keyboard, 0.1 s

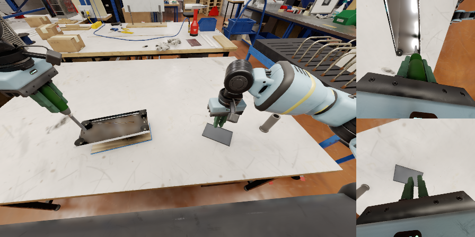R 163 378 296, 0 100 0, -100 0 -8, 12. L -370 249 271, 0 100 0, -2 0 -100, 30. Base. Camera 549, 0 76 65, 100 0 0

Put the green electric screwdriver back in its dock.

L> d4 s4 q2 x29
